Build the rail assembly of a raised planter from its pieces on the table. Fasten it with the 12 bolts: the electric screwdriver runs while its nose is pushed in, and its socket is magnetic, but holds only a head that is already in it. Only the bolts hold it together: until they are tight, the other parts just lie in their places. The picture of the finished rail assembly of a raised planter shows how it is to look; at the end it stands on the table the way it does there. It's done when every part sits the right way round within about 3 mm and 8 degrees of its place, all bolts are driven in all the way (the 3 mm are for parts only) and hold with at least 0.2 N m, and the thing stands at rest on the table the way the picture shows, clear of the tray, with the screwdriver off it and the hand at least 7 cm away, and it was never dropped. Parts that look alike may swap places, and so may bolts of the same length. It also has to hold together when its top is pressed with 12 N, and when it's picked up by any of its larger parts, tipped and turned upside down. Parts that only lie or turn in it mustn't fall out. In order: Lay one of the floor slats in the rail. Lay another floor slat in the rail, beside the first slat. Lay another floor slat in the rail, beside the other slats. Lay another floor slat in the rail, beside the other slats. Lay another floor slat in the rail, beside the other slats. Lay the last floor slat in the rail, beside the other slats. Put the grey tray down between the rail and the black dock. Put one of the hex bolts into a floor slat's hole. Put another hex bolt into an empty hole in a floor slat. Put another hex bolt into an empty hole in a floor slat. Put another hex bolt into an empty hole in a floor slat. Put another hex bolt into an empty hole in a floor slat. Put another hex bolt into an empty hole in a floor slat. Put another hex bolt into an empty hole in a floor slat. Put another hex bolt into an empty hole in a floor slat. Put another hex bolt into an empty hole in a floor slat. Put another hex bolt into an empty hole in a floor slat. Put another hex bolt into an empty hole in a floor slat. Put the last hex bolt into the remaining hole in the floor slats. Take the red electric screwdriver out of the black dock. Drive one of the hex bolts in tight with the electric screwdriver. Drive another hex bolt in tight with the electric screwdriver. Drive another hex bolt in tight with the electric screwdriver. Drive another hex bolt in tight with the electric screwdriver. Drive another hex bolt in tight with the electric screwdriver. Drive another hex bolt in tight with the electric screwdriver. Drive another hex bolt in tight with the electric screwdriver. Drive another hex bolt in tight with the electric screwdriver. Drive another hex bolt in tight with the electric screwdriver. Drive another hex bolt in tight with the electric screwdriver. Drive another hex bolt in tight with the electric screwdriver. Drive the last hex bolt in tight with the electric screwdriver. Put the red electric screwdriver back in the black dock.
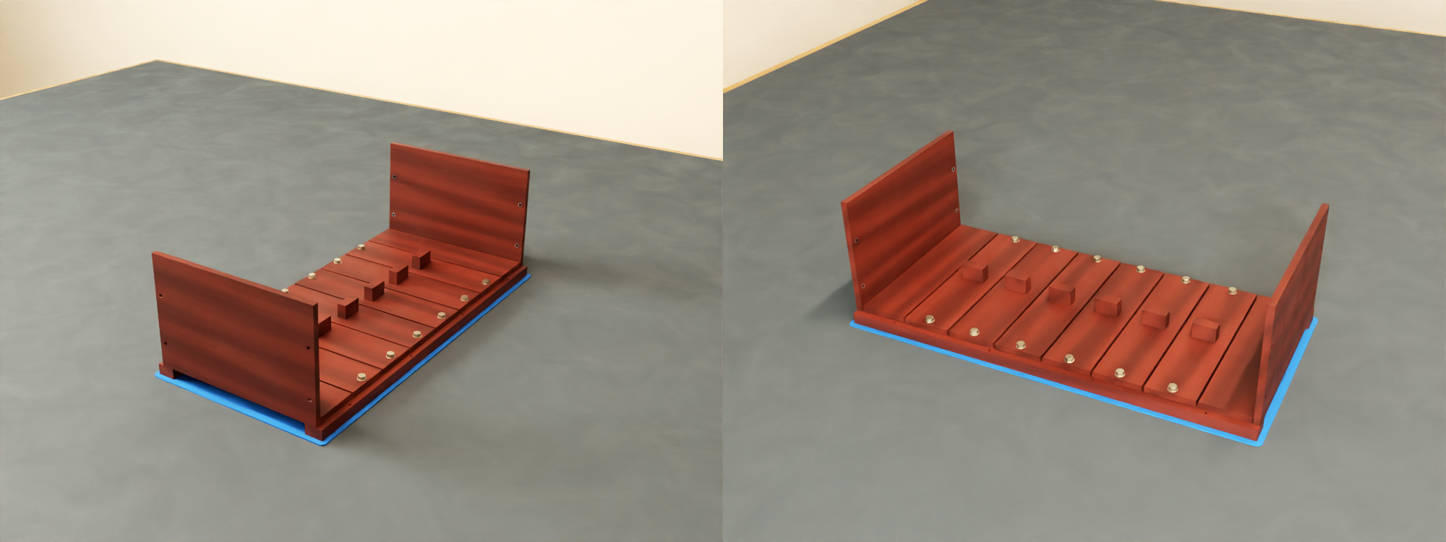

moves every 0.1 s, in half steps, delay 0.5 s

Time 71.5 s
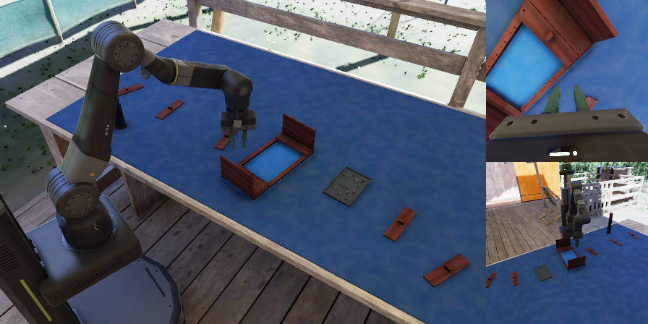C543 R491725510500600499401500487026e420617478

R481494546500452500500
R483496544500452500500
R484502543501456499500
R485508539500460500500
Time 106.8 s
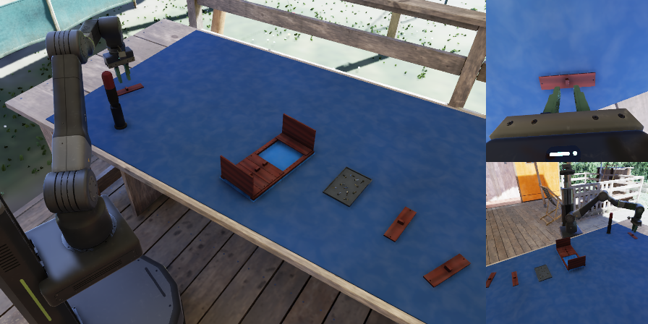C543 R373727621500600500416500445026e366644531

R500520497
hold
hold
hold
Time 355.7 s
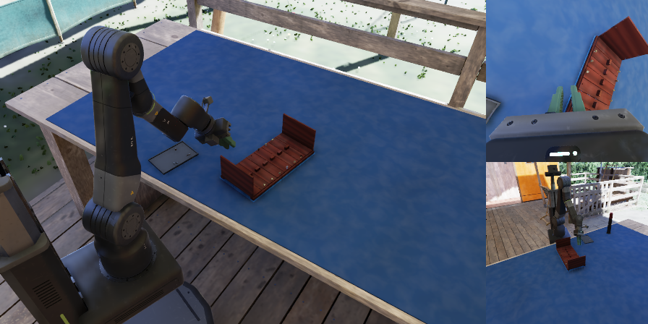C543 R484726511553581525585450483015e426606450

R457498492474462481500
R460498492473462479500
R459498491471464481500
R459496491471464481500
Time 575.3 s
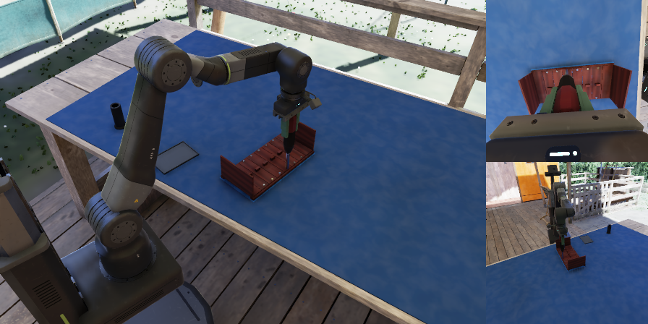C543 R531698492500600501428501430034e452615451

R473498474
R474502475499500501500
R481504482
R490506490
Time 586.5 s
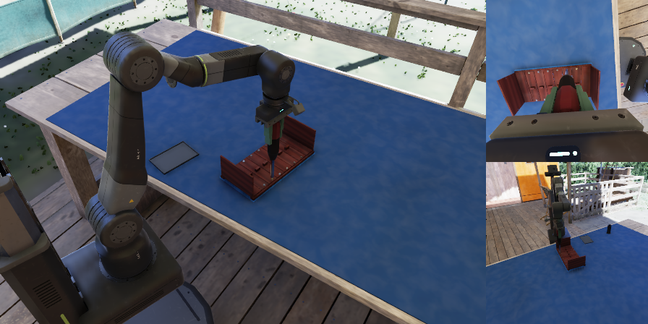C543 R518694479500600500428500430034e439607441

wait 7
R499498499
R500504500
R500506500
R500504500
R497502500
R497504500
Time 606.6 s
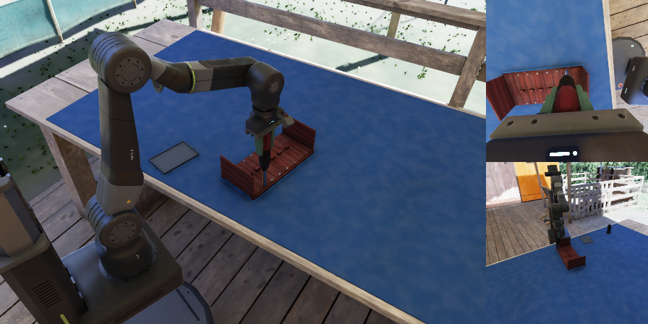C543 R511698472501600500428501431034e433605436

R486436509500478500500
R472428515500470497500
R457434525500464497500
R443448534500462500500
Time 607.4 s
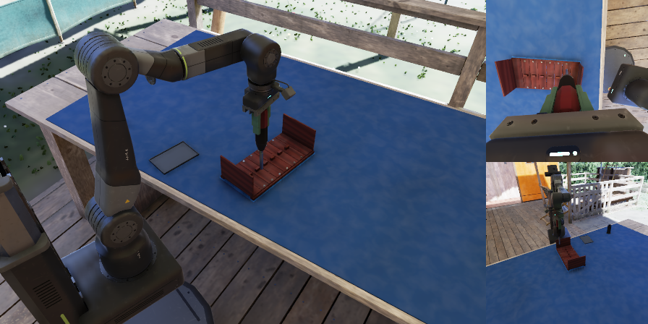C543 R507678475501600500443500418034e427603433

R416488553501464501500
R415488551501464501500
R416488553500464500500
R415488554500464500500
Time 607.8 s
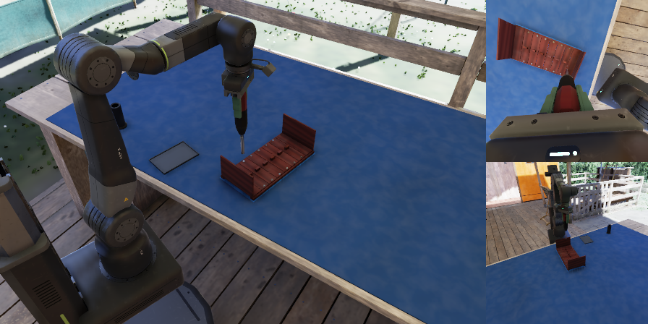C543 R492671485501600499469500405034e419602430

R415488554500462500500
R418488554501462501500
R418488554500464503500
R419486553499464501500
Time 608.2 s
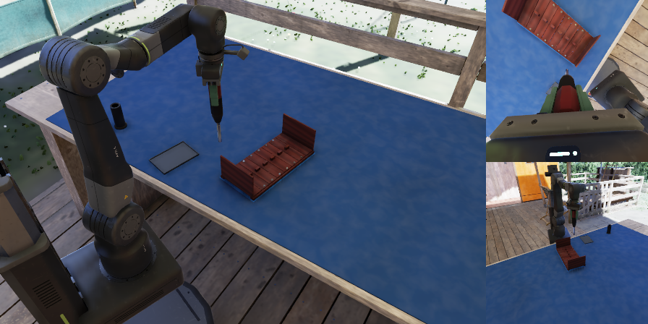C543 R474669497501600499496499400034e414601427

R418486551500462500500
R416486553501462501500
R418486554501464501500
R418486554500464500500
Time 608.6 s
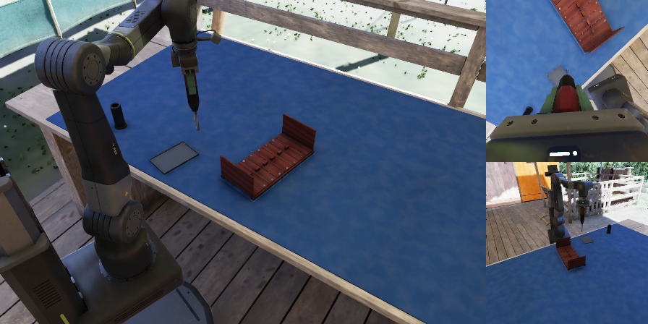C543 R456667509501600499524499403034e412601427

R416486553500464500500
R416488553500464500500
R418488554499462501500
R419486556500462503500
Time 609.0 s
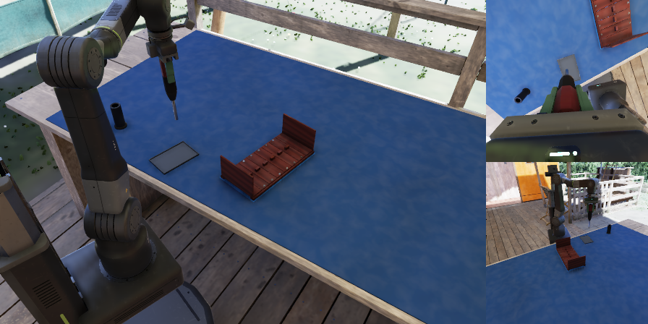C543 R438664521501600499551499414034e411601431

R419486553501464501500
R419486550501464501500
R418486551500462500500
R419488553500464500500
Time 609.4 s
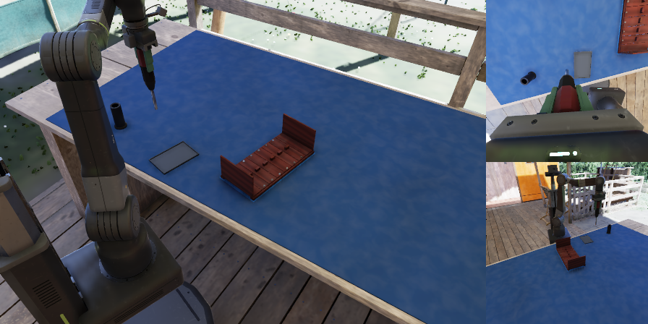C543 R419662532502600499572498431034e409603439

R423492548499464501500
R432500543500466503500
R444514535501468501500
R455526526501470501500
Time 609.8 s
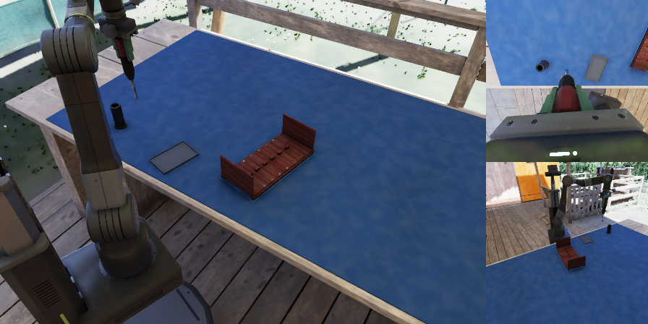C543 R401660544502600499589498454034e404605450

R469538518500474500500
R479546510500478500500
R489550506500482500500
R496548502500484500500
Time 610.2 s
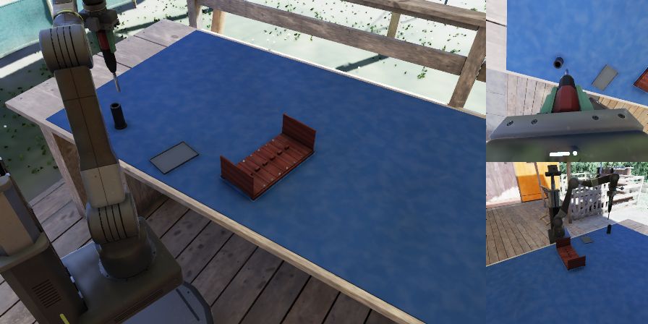C543 R385660555501600499598498479034e397611463

R500542500500488500500
R501532499500492500500
R503516497500496500500
hold
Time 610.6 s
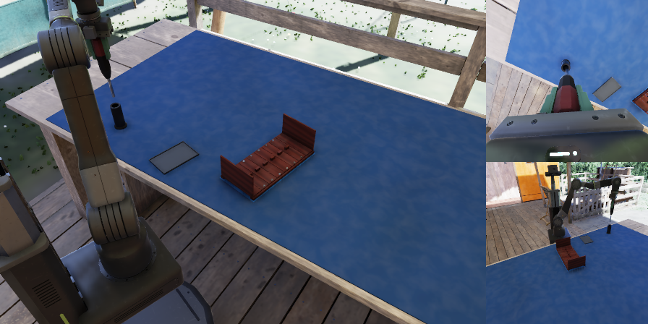C543 R378671559502600499600498499034e393614468

hold
R500496497
hold
R500508497
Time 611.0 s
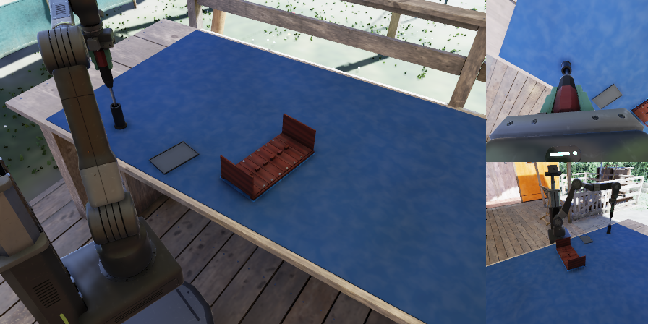C543 R378678560502600499600498506034e392614468

R501524496
R500536494501498501500
R500542494
R500544494
R501544496
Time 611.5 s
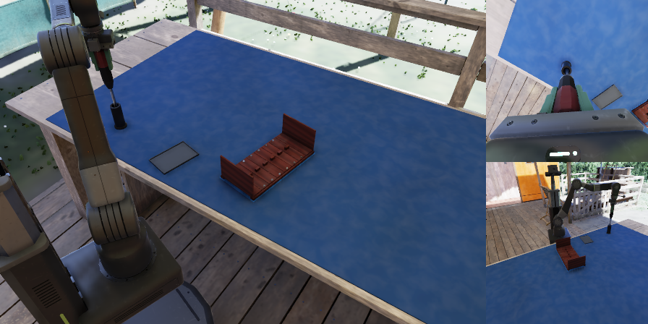C543 R378679559502600499600498506034e393614468

R503540497
R503538497
R501532499
R500522497
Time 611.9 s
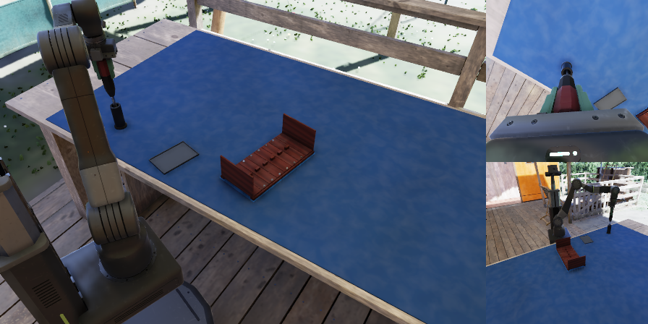C543 R378688559501600499600499507034e393614468

R500510497
hold
hold
hold
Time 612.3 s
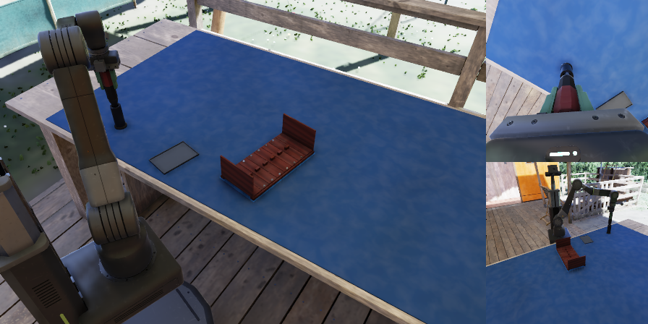C543 R378698558501600499600499507034e392615470

hold
R501502496496500502516
hold
hold
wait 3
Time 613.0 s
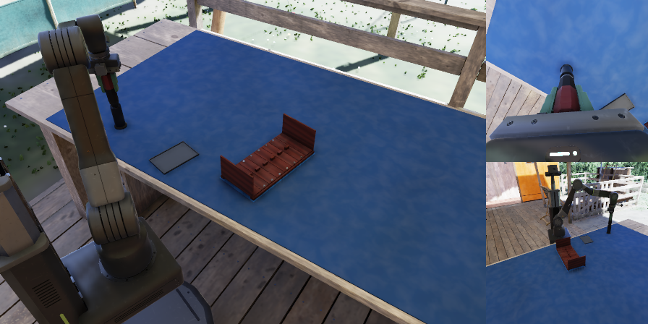C543 R378700559502600500600498507034e392615470

R500490497
R501474499
R501456499
R500438500
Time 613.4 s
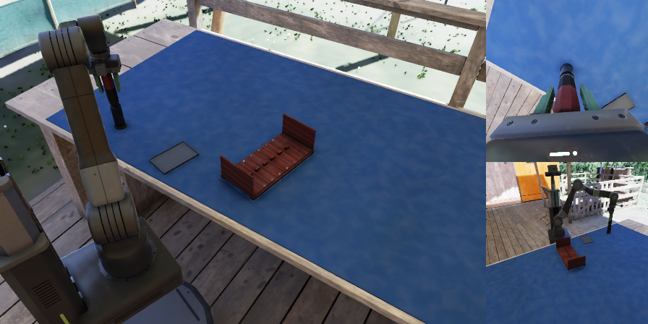C543 R378700558501600499600499507050e392615471

R500426500
R501422499
R501430499
R501442499
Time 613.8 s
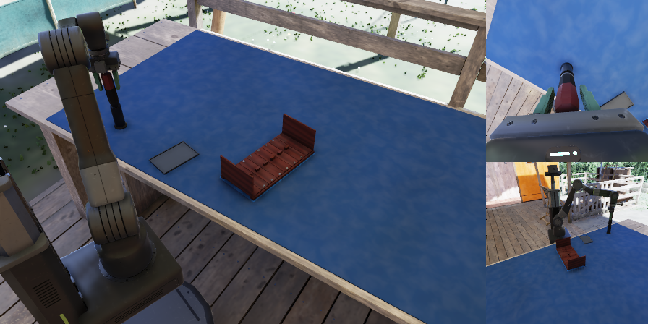C543 R378697558501600498600499507050e392615470

R501460499
R501482499
R501496499
hold
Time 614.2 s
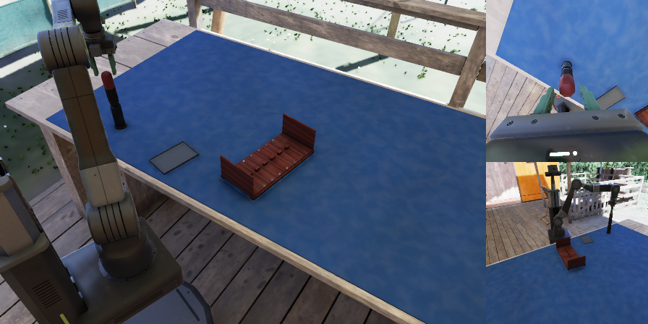C543 R378681559501600499600499507050e393614468

hold
hold
hold
hold
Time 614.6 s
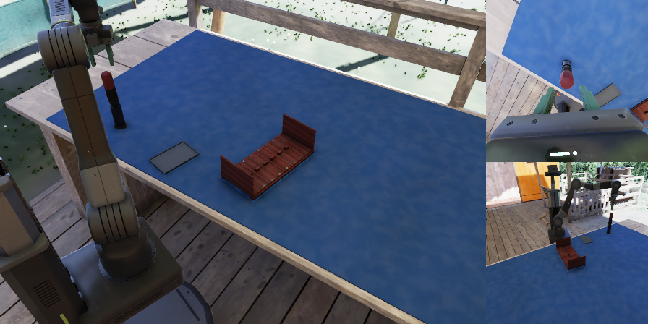C543 R378674559501600498600499507050e393613467

hold
hold
hold
hold
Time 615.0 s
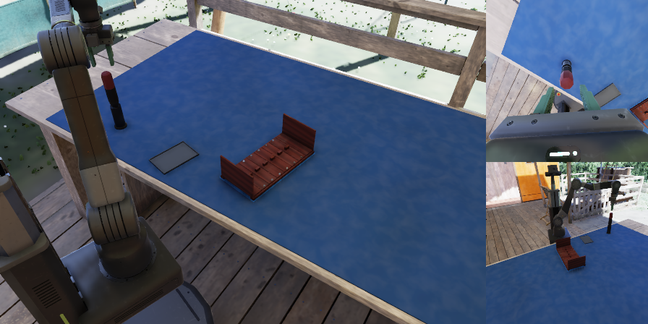C543 R378674559501600498600499507050e393613468

hold
hold
hold
hold
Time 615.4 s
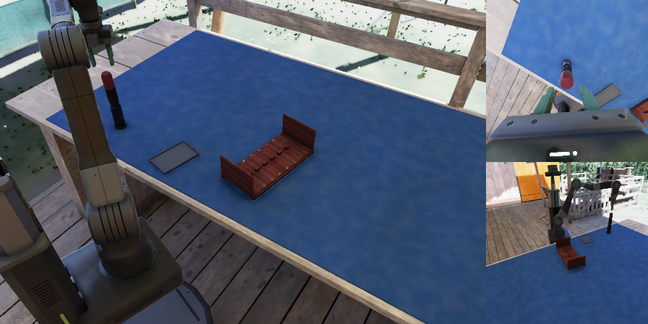C543 R378674559501600498600499507050e393613468

done
